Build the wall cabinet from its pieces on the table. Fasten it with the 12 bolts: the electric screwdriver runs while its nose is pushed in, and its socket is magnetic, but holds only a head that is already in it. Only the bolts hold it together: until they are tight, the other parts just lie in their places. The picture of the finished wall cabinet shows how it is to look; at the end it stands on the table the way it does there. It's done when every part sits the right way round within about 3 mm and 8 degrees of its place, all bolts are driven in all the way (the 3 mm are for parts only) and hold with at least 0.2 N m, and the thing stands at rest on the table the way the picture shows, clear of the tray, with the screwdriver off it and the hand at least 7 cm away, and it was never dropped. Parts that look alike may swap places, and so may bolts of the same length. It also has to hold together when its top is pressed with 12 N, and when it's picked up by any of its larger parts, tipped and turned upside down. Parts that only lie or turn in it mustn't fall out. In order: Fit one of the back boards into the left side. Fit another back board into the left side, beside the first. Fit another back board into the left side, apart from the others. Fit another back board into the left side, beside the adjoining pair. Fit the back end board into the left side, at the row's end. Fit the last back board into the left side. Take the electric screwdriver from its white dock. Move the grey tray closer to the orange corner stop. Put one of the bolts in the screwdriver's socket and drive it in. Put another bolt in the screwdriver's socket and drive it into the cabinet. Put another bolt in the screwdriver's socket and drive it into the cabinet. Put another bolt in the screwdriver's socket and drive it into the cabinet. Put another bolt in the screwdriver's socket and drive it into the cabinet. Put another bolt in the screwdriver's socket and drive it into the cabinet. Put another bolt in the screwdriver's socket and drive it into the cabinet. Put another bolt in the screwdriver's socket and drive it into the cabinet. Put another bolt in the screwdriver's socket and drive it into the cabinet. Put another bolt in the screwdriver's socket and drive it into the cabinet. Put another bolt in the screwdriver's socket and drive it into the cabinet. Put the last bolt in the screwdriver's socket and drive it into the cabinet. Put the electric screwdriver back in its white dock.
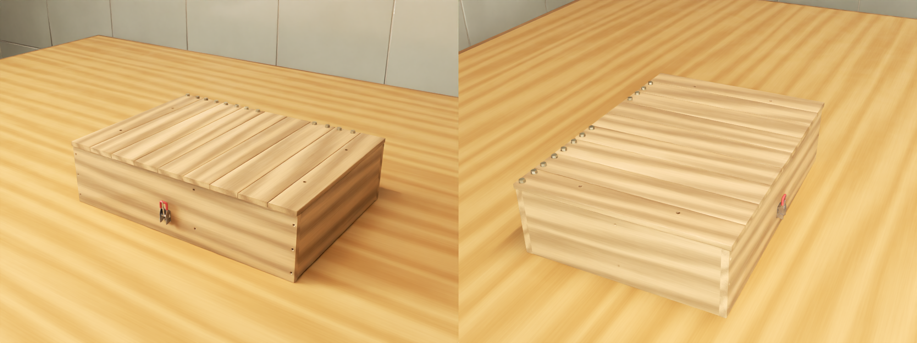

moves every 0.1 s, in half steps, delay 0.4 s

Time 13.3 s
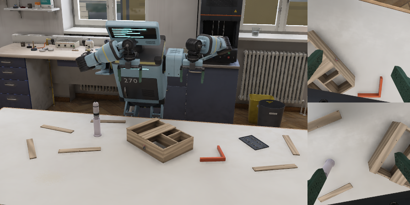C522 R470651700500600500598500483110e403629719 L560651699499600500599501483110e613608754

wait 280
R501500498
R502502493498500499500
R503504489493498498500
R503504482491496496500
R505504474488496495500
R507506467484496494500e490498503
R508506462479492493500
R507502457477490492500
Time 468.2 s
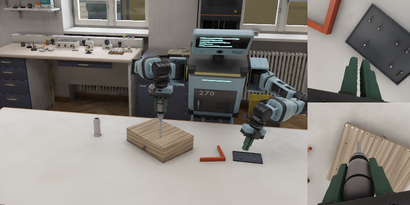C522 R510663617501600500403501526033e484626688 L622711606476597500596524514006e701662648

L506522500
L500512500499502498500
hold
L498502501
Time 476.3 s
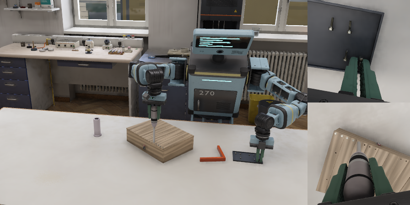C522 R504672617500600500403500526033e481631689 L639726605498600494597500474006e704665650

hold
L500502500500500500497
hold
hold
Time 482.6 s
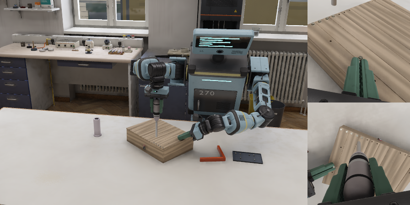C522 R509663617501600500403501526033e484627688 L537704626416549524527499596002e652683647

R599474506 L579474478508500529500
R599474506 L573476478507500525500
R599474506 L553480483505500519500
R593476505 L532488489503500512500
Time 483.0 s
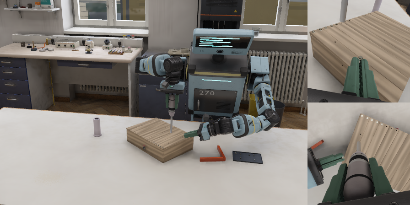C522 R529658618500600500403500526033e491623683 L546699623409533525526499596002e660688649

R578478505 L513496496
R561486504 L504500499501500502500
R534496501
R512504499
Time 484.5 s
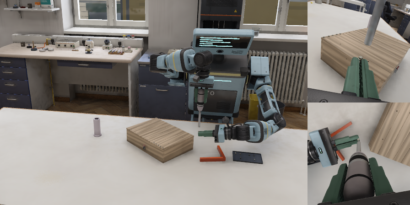C522 R561651619500600500403500526033e511617674 L561694619405515526526500597002e672696654

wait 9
R500506500
R499516498
R499520496
R501520496
R499516498
R499512498 L500498500
R500508500
R502508499
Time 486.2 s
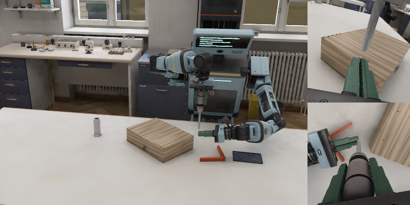C522 R561654619500600500403500526033e510618673 L561694619405515526526500597002e672696654

R502512499
R504514501
hold
hold
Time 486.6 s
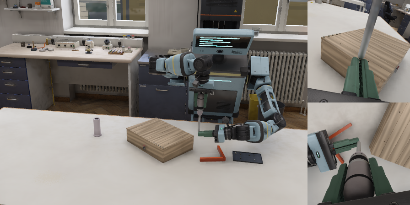C522 R561657619500600500403500526033e509620673 L561694619405515526526500597002e672696654

hold
hold
R500504500
R501500502
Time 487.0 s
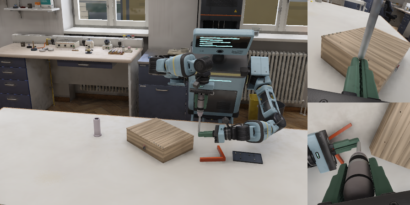C522 R561658619500600500403500526032e510620673 L561695618405516526526499597001e672696654

R501500502
hold
hold
hold
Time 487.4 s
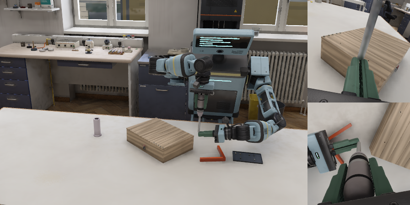C522 R561658618500600500403500526033e509620673 L561694618405516526526500597002e672696654

hold
hold
hold
hold
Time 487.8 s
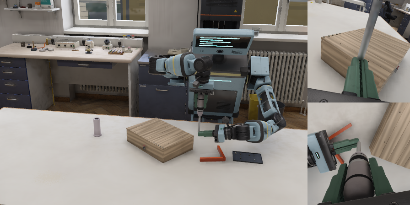C522 R561658619500600500403500526033e509620673 L561694619405516526526500597001e672696654

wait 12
L500498500500500500514
L500498500500500500512
hold
hold
hold
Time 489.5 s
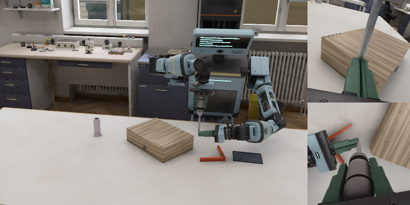C522 R561658619500600500403500526033e509620673 L561694619405516526526500597001e672696654

R500496500
hold
hold
hold
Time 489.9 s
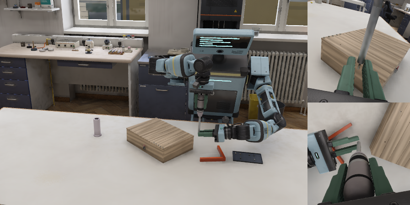C522 R561659619500600500403500526033e509620673 L561694618405516526526500597013e672696654

R500494500 L504500499
R501486502 L510500497
R499476502 L523500494505500488500
R494468502 L537502492511498472500
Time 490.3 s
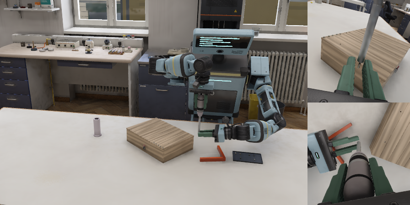C522 R561658619500600500403500526033e509620673 L561694618405516526526500597013e672696654

R475472501 L556512491521492449500
R451486503 L573526492530486427495
R424502504e449502525 L593534491535476416500
R407514503 L605538489532466414500
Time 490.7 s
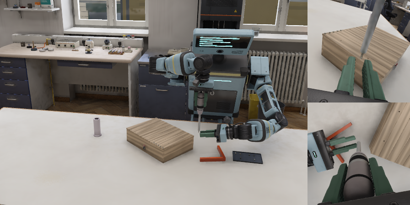C522 R561655619501600500403500526033e510619673 L565694617406521526526495597013e673694653

R399520503 L613538487529458417500
R397522504 L615536489525454425500
R398522506 L616534491520450430500
R400522505 L615534495515446436500e529452500
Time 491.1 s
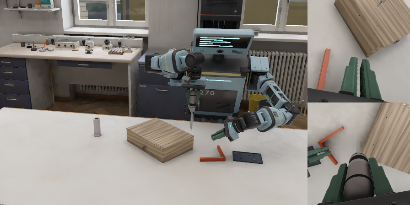C522 R549653619500600500403500526033e504618676 L582700616425562524501466594006e684678646

R402522505 L613532496511442443500
R404522504e460514534 L613530496506440448500
R412518504 L600528495504440455500
R426516502 L584528497501442460500
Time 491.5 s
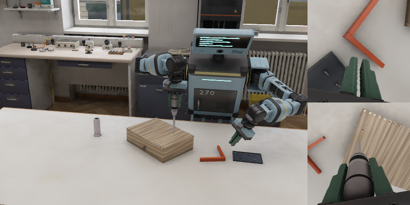C522 R527658620501600500403501526033e490623684 L606707613461591516449464579006e692663645

R450518499 L558530498498452469500
R475516499 L529532498497464482500
R494512500 L510528497499480490500
R500506500 L501520498
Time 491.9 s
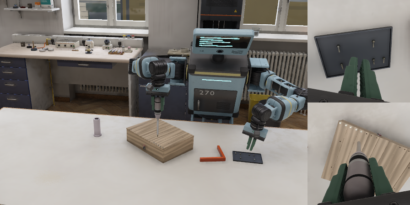C522 R507663622501600500403501526033e481626691 L629714612491599510412487545006e700657646

R500502500 L498510499
hold
hold
hold
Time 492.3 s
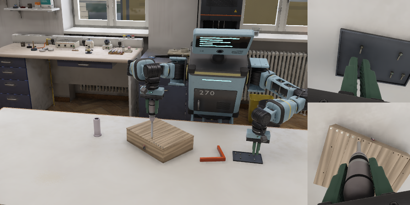C522 R502667621501600500403500526033e479629693 L635720611502600507403500524006e700658647

hold
hold
hold
hold
hold
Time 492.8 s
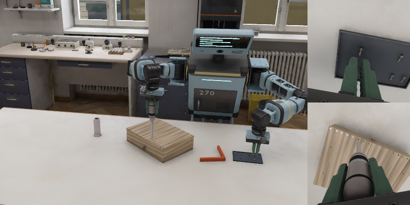C522 R502667621501600500403500526033e479629693 L635721611502600508403500524006e700658647

hold
hold
hold
hold
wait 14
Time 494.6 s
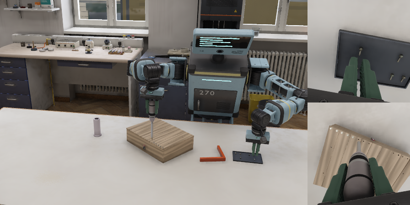C522 R502667621501600500403500526033e479629693 L635721611502600508403500525006e700658647

hold
hold
hold
hold
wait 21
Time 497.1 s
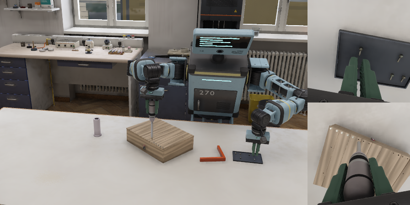C522 R502667621501600500403500526033e479629693 L635721611502600508403500525006e700658647

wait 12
R500500500 L500504500
R499508496 L499520496
R498514494 L498532492500498500500
R499514496 L498526494
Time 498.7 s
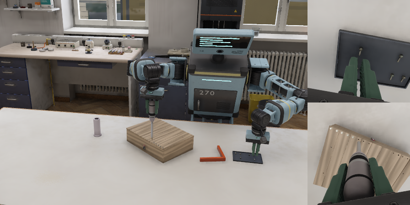C522 R502667621501600500403500526033e479629693 L635721611502600508403500525006e700658647

R500512500 L501512498
R501512502 L502506499
R500512500
R500512500 L500502500
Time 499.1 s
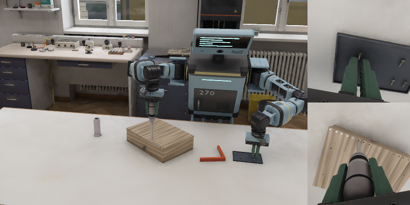C522 R501669621501600500403500526033e479630692 L635725611502600508403500524006e699660646

R500514500
hold
hold
L500502500500500500497
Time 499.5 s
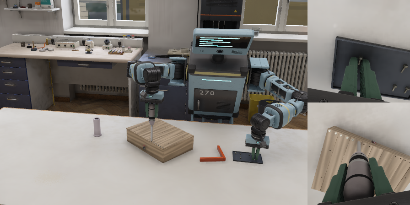C522 R501671620500600500403500526033e478631692 L635726610502600507403500524006e698661646

hold
hold
hold
hold
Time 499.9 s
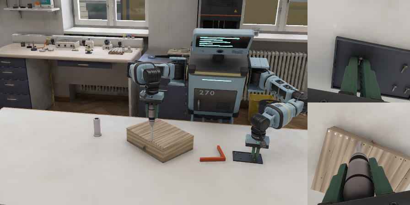C522 R501672620500600500403500526033e478631692 L635726610502600507403500524006e698661646

L500502500500500500497
hold
hold
hold
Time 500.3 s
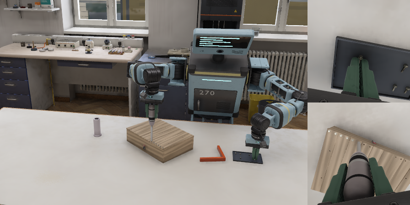C522 R501672620500600500403500526033e478631692 L635726610502600507403500524002e698661646

hold
hold
hold
hold
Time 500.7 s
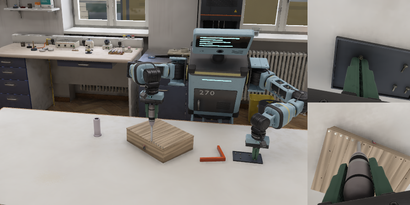C522 R501672620500600500403500526033e478632692 L635726610502600507403500524002e699661647

hold
hold
hold
hold
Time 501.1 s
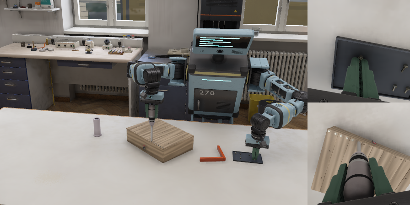C522 R501672620500600500403500526033e478632692 L635726610501600507403500524002e699661647

L500500500
R500508500 L500492500
L496482499501504504500
R501510502 L490468501502512514500
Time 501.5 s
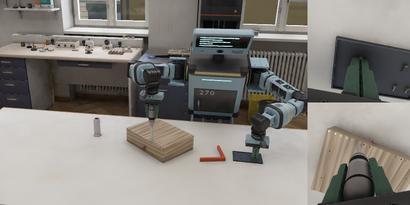C522 R501672620500600500403500526033e478632692 L635726610501600507403500524002e699661647

L474464505503522524500
L445466511503532534500
L415470515504540543500e491508496
R498510501 L390474516498544546500
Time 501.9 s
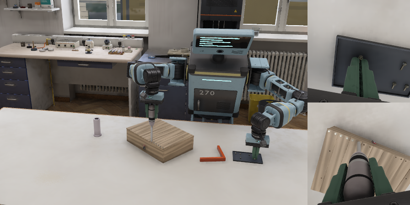C522 R501672620500600500403500526033e478632692 L634725610501600507403499525002e699660647

L378474517494544547500
R500510500 L376476518492542546500
R500510500 L380474517488540545500
R500510500 L384474518483538544500
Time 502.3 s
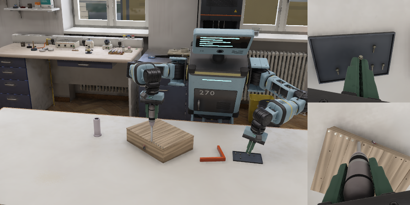C522 R501673621500600499403500526033e478632693 L623717613479597512414476545002e700660647

L384474518481538543500
R500510500 L384478516478536539500
L386478515475534536500e436522493
L386476515473532537500
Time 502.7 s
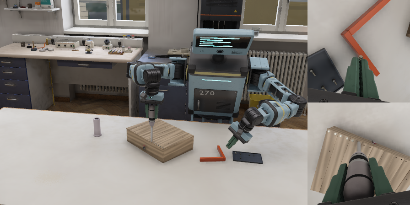C522 R501673620500600499403500526033e478632693 L597712617452586518446455571002e690667645

L386476517470530535500
L385478519467528532500
L391480518467528530500
L402486515466526528500
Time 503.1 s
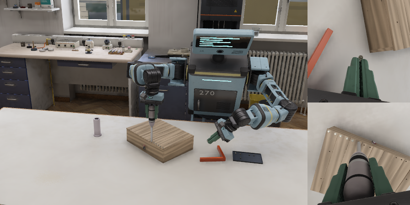C522 R501673620500600500403500526033e478632692 L572706620433572521482457588002e677673643

L424498511469522523500
L456512506476516517500
L482520503484510511500
L496518499491506507500
